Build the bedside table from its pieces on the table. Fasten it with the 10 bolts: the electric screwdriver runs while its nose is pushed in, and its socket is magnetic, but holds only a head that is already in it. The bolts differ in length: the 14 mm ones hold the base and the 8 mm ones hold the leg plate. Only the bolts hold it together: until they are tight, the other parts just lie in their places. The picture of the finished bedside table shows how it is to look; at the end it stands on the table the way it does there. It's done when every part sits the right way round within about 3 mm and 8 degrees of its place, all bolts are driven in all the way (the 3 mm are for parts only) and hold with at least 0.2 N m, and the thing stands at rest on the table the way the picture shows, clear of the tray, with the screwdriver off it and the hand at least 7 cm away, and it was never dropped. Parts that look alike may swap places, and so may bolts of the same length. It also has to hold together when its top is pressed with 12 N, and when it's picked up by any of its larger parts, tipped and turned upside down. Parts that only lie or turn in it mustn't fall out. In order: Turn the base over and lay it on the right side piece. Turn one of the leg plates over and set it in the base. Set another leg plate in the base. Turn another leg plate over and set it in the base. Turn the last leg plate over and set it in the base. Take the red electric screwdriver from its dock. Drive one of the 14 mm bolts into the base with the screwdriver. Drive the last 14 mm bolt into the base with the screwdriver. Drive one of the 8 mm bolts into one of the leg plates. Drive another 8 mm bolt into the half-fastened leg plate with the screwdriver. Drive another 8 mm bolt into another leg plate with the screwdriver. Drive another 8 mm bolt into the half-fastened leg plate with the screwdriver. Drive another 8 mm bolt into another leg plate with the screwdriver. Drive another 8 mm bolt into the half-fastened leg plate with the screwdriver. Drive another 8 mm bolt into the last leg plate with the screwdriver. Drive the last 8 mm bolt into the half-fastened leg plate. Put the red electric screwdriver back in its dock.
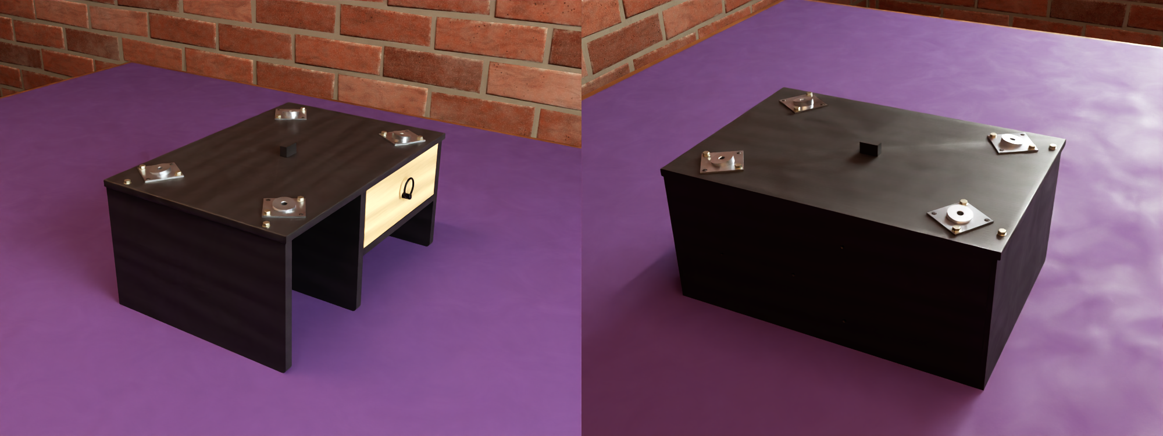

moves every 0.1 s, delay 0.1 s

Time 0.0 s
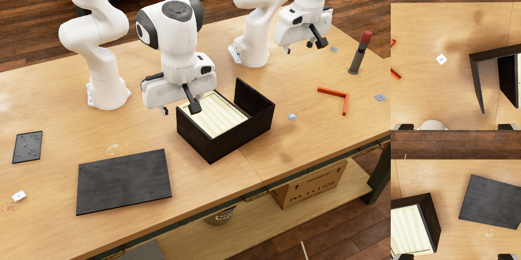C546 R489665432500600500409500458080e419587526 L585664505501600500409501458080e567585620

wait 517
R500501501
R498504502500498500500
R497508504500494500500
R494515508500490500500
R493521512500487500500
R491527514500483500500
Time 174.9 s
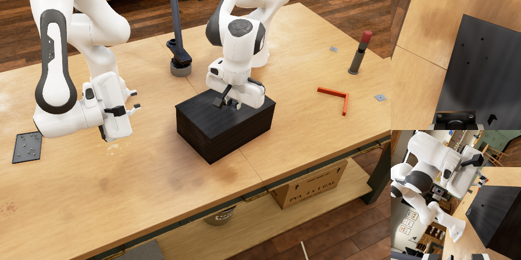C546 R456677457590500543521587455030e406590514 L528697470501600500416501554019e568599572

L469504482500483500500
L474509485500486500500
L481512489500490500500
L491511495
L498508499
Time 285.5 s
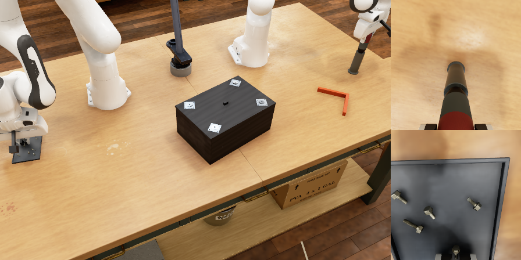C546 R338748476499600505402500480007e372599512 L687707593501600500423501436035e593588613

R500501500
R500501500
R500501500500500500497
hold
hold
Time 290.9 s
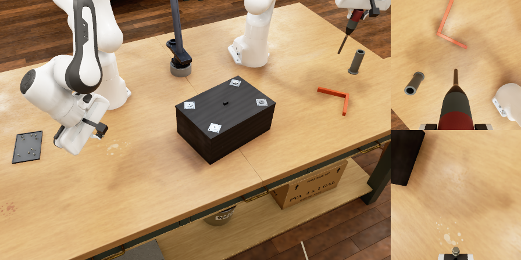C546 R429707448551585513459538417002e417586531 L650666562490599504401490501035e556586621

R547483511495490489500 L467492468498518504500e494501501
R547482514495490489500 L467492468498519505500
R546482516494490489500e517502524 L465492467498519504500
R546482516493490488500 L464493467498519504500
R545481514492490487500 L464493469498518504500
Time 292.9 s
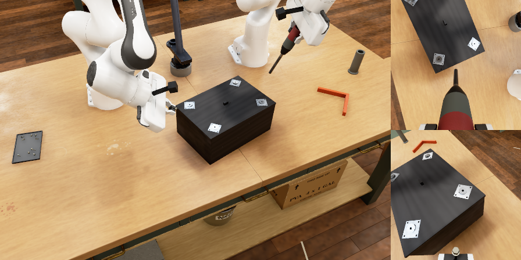C546 R483694462576563517503522402002e426587545 L575651502469594512485483597035e565585611

L466492472494517506500
L466493472494517506500
L465492472494517506500
L464492472494517506500
L464492472494517506500
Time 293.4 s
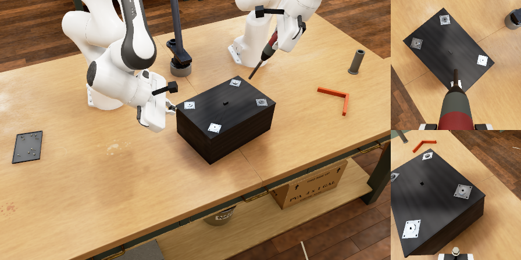C546 R483694462576563516503522402002e426587545 L559648488464592513514492599035e570586602

L464492471494517506500
L465492470493517506500
L466492470493517506500
L465491471493516506500
L464493470493516507500
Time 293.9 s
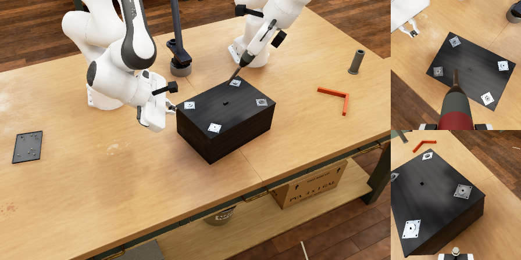C546 R483694462576563516503522402002e426587545 L538643471459590515547507588035e575593582

L464494469493516507500
L465495470493516507500
L464494472492516507500
L463495474492516506500
L465500477494514505500
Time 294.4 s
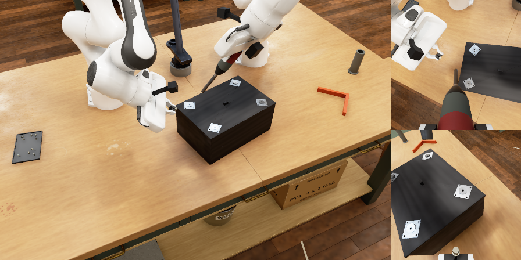C546 R483694462576563516503522402002e426587545 L520640456454587516569524568035e574606563

L472508485496509504500
L481512493498505503500
L489510498
R500500500 L495506500
hold
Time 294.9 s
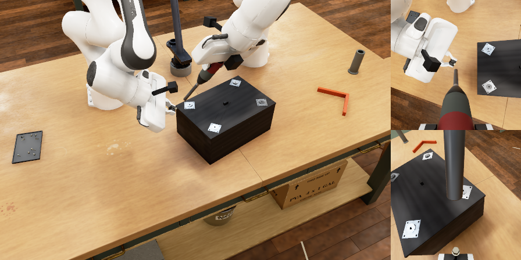C546 R482694462576563517503522402002e426587545 L510645452452586518575529560035e571613556

hold
L500499500
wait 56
L500499500500499500500
L500499500501497500500
L500500500503493499500
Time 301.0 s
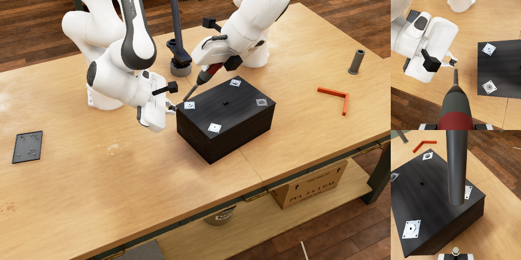C546 R483694462576563517503522402002e426587545 L510645452452586517573529562035e571612557

L500500500506490498500
L499500500507488498500
L499501500508486497500
L499501500509485497500
L498500500509485497500
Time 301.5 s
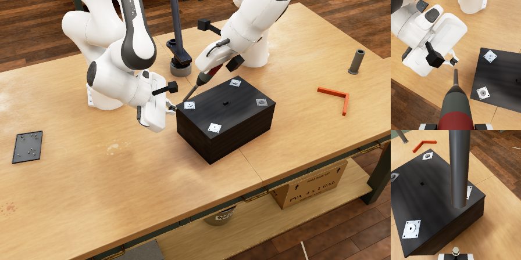C546 R483694462576563517503522402002e426587545 L510646452452586517560518578035e571612557

L498500500509485497500
L498500501508484497500
L499501501508484497500
L500501500509485497500
L499502500509485497500
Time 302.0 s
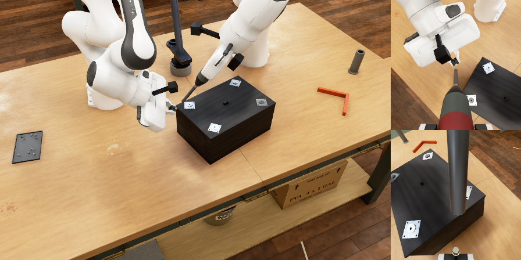C546 R483694462576563517503522402002e426587545 L509647453452586517535501594035e570611558

L499501500509485497500
L499500501509484497500
L499501500509484497500
L499501500508485497500
L499501500508485497500
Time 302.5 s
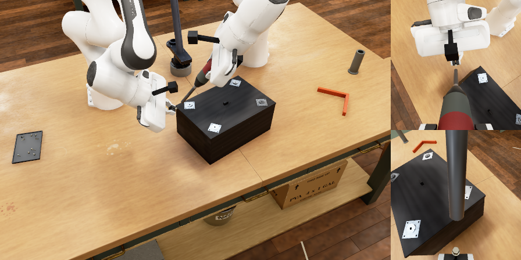C546 R483694462576563517503522402002e426587545 L509648453452586517506484598035e569611558

L499501500509485497500
L498500501509485497500
L499501501509485497500
L500500500508484497500
L499501500509484497500
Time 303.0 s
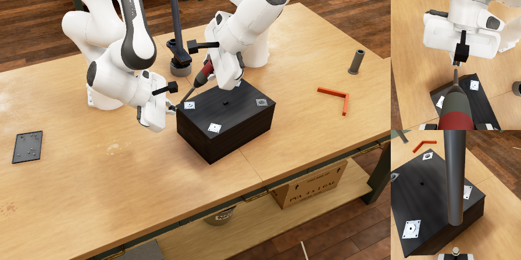C546 R483694462576563517503522402002e426587545 L508648453452586517477469592035e567611558

L498501501509485497500
L499502501509485497500
L499501500508485497500
L500500500508486498500
L500500500507488498500
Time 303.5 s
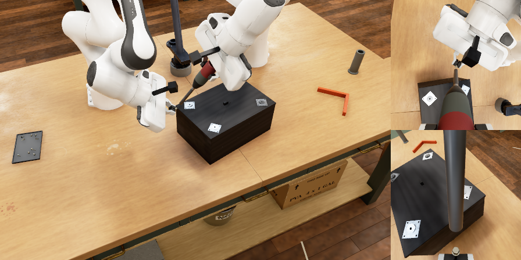C546 R483694462576563517503522402002e426587545 L507649453452586517451458576035e567610559

L500500500505492498500
L499500501503495499500
hold
hold
L500499500500500500500
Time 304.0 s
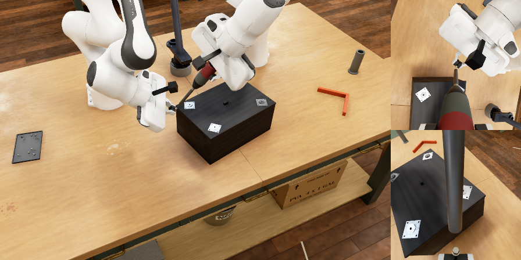C546 R483694462576563517503522402002e426587545 L507650453452586517441454567035e566610559

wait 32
L497503500
L493509502e494498502
L491513503e489497504
L493511502
R500499500 L497505501
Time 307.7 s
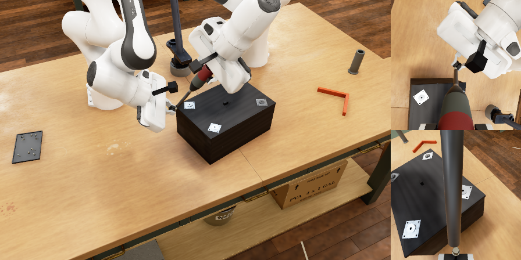C546 R483694462576563517503522402002e426587545 L504654454452586517442454567035e563609560

hold
L500499500
hold
hold
hold
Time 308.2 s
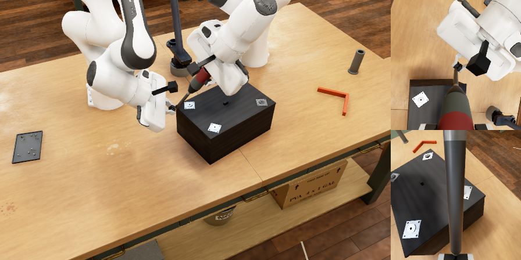C546 R483694462576563517503522402002e426587545 L504655454452586517441454567035e563609560

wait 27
L499500500
L498501501499501500500
L498501501496507502500
L499501501492514503500e498499501
L500501501488522505500
L499501501484528506500
L499501501482532507500
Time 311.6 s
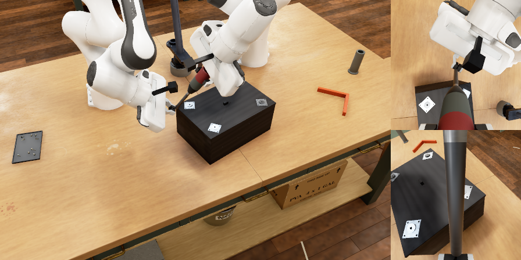C546 R482694462575563517503522402002e426587545 L504655455452586517458460581035e563609561

L499501501482532506500
L499501500482532507500
L499501500482532507500
L500501500482532507500
L500500500482532507500
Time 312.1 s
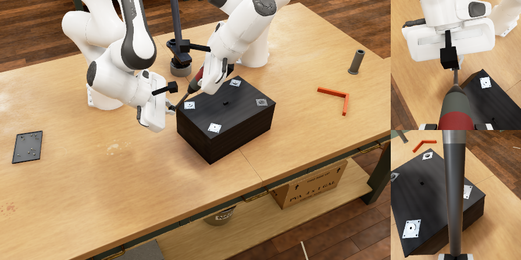C546 R482694462575564517503522402002e426587545 L504655454452586517517490598035e565610560

L499500500483530507500
L500499500484528507500
L500499500486525506500
L500499500488521505500
L500499500492515504500
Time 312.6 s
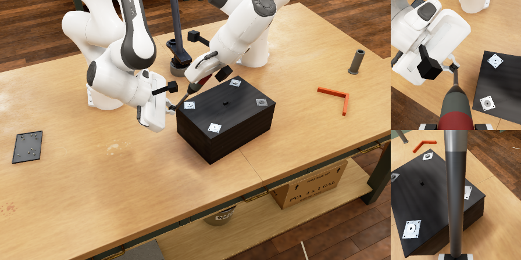C546 R483694462576563517503522402002e426587545 L503656454452586518567523570035e567610559

L500499500495509503500
L500499500498504501500
L500499500499501501500
hold
R500500500
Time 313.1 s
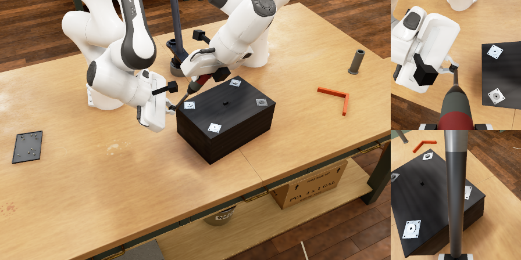C546 R483694462576563517503522402002e426587545 L503656455452586518574530560035e567610559

hold
hold
hold
hold
hold
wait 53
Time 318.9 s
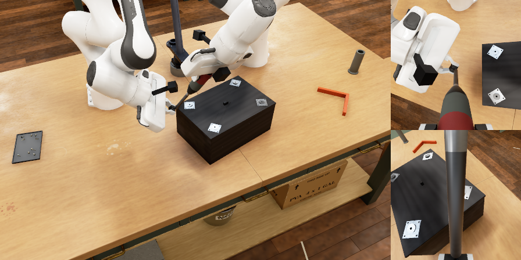C546 R482694462576563517503522402002e426587545 L503656454452586518574529560035e567610559

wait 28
R500501500500500500514
R500501500500500500511
hold
hold
hold
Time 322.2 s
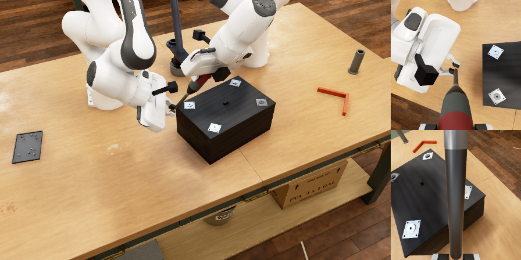C546 R482694462576563517503522402013e426587545 L503656454451586518574530560035e567610559

L500500500500501500500
R499499500
R497498499
R491496499501501501500
R482495498503503501500
R476496496506506503500e505502508 L501498501
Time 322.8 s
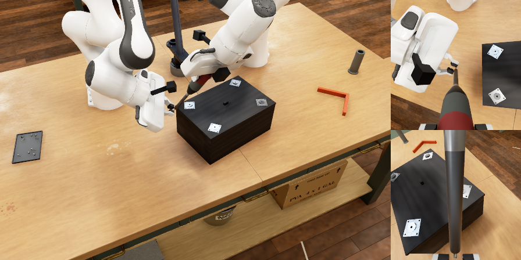C546 R480693462575564516502523403013e426587547 L503656454452586518575530559035e567610559

R472500494509509505500 L503496501500499499500
R473504494511512506500 L507495507501497498500
R476506495512513506500 L512496518502495496500
R478507495512513506500 L517498530502492493500
R478507495512513506500 L521500541502489491500
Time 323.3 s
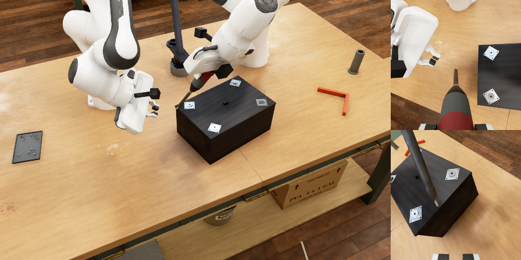C546 R468694460573567514483537409013e427587548 L506655458453587517573527563035e568606563

R477508494512513506500 L525502546503487489500
R476508493512513506500 L527502547503487489500
R476509492512514506495 L526502547503487489500
R477508492511514506500e500500491 L526501548502486489500
R477508492511514506500 L526502548502486489500
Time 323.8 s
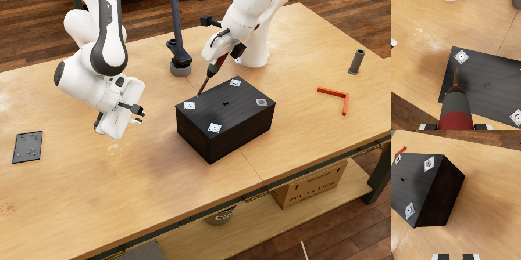C546 R454698456569572512456554429008e425586542 L520656483467594511558511581035e566588596

R477508491511514507500 L524503547501486489500
R476509491511514506500 L523504546501486490500
R476508491510514506500 L524504546501486490500
R475508491510515506500 L525504546501486490500
R475507492510515506500 L524503546500486490500
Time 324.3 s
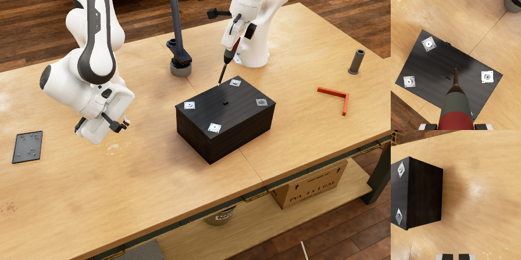C546 R443702452564576510436560452005e423586537 L531659505481598505538502592035e561585619

R473508492510515505500 L524504545499486490500
R473509492510515505500 L524505545499486491500
R472509493510515506500 L521508540499488492500
R471508495509515506500 L515512529499491494500
R470508496509516505500 L508513517500495496500
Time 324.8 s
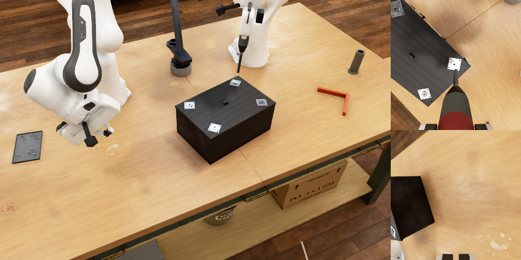C546 R428707447559581508420559487005e416586530 L544663530497600499512501599035e554593650

R470509497509516505500 L502510507
R470509497509516505500 L499505502
R469508498509516505500
R469508499508516505500
R469508501508516504500
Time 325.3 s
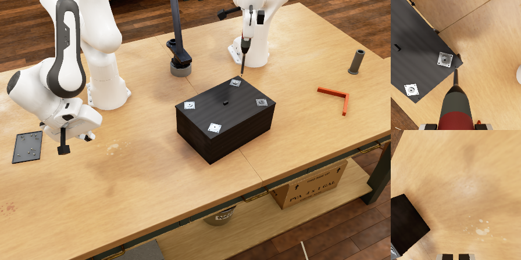C546 R412711446553584505417551521005e409586526 L546667533499600500509500600035e554593651

R470508502508516504500
R468508502508517504500
R468508503508517505500
R468509504508517504500
R470508504507516504500
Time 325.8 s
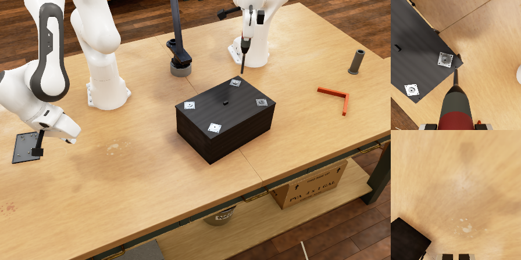C546 R395716447548588502425540552005e403587523 L546667533499600500509500600035e554593651

R470508505507517504500
R471508506507517504500
R471508507507517504500
R472508508506517504500
R472507509506517504500
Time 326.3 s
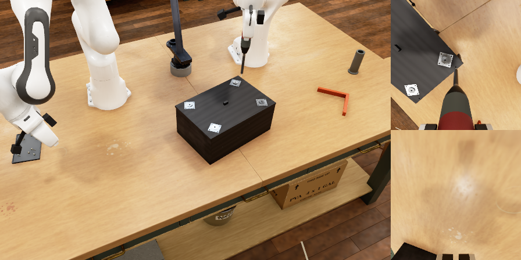C546 R380720450542591500443527577005e397588522 L546667533499600500509500600035e554593651

R473507510506517504500
R474508510506518503500
R476509511506518503500
R476509512506518503500
R478508512505518503500
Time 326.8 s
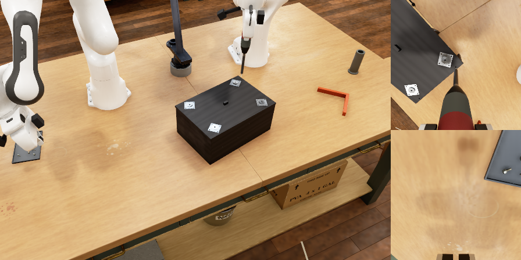C546 R366724455536593497470515594005e392589522 L546667533499600500509500600035e554593651

R478509513505518503500
R480508513505517503500e490502503
R480508514505518503500
R481509514504518503500
R482512515504518503500
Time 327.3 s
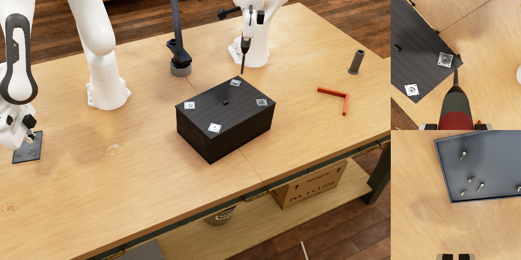C546 R356728461531595495499506600005e388589522 L546667533499600500509500600035e554593651

R485514513504516503500
R490517510503513503500
R495517506502509502500
R499513503
R501507500
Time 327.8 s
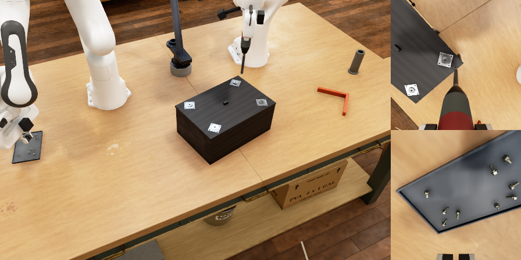C546 R349736467525596493526500597005e380593520 L546667533499600500509500600035e554593651

R501503500
hold
hold
hold
hold
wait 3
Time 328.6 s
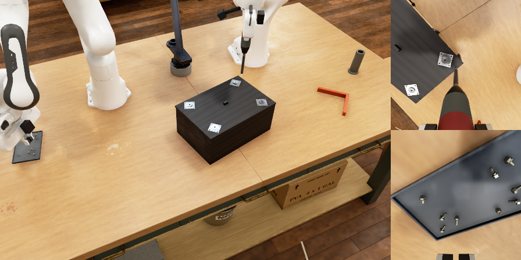C546 R350737467525597493525500597005e379593520 L546667533499600500509500600035e554593651

hold
hold
hold
hold
hold
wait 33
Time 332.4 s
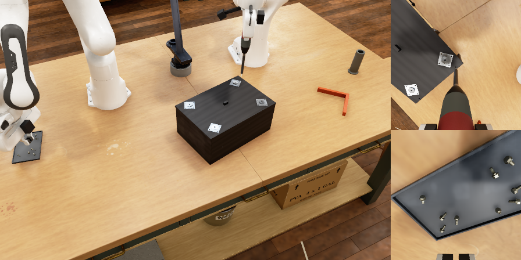C546 R350737467525597493525500597005e379593520 L546667533499600500509500600035e554593651

hold
hold
hold
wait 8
R501502500
R502505499500501499500
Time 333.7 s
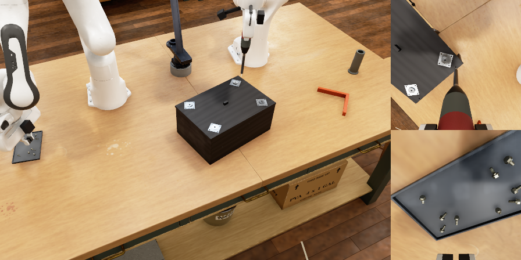C546 R350737467525597493525500597005e379593520 L546667533499600500509500600035e554593651

R503509498e497505490
R503512498499501499500e499506484
R503514499e501507480
R502515500500501500500e502507480
R501513500501501501500e503507481
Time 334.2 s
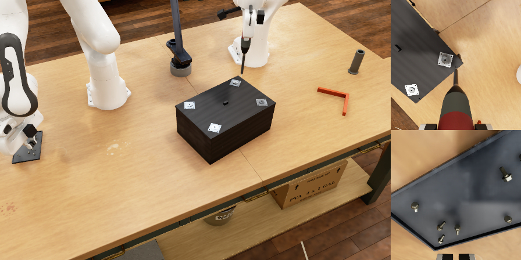C546 R351743467527596492527501596005e378595514 L546667533499600500509500600035e554593651

R499510501e504505485
R499505502501500501500
R500502501501500501500
hold
hold
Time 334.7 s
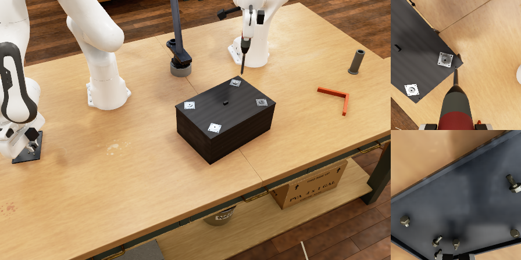C546 R351746467525596493528500596005e379598508 L546667533499600500509500600035e554593651

hold
hold
hold
hold
hold
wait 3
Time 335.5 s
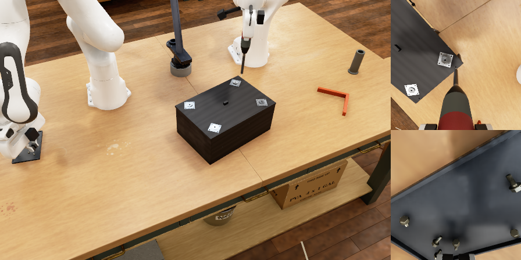C546 R351746467525597493528500596005e379598508 L546667533499600500509500600035e554593651

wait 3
R500502500
R500503499
R500503499
R499502500
R499502500
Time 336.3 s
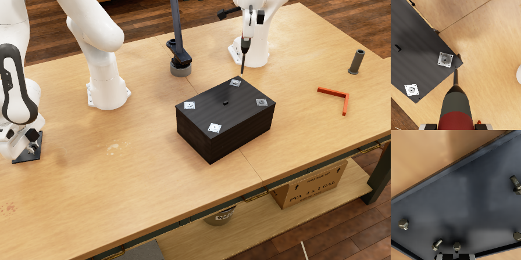C546 R351747467525597493528500596005e379598507 L546667533499600500509500600035e554593651

R500502500
R500502500
hold
R500501500
R500500500500500500497
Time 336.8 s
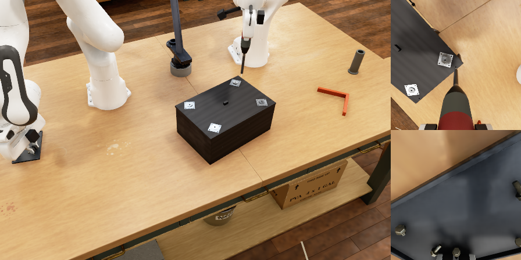C546 R351748467525597493528500596005e378599506 L546667533499600500509500600035e554593651

hold
hold
hold
hold
R500500500500500500507
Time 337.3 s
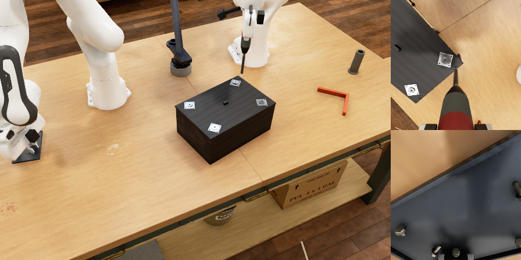C546 R351748467525597493528500596002e378599506 L546667533499600500509500600035e554593651

hold
hold
hold
hold
hold
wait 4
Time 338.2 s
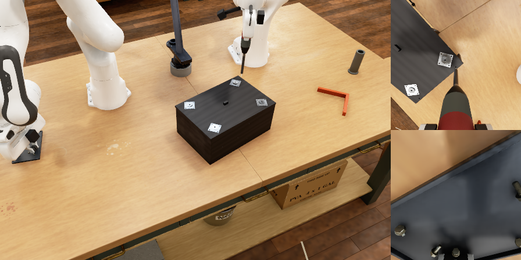C546 R351748467525597493528500596003e378599506 L546667533499600500509500600035e554593651

hold
hold
hold
R500500500500500500504
R500497500
R500493500
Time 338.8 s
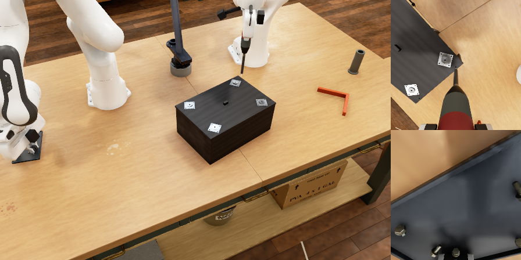C546 R351748467525596493528500596002e378599506 L546667533499600500509500600035e554593651

R500487500
R500484500
R500485500
R501489501
hold
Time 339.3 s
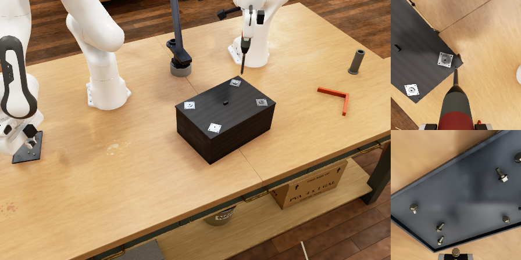C546 R351741467525597493528500596002e383595511 L546667533499600500509500600035e554593651

R500498500
hold
hold
hold
hold
hold
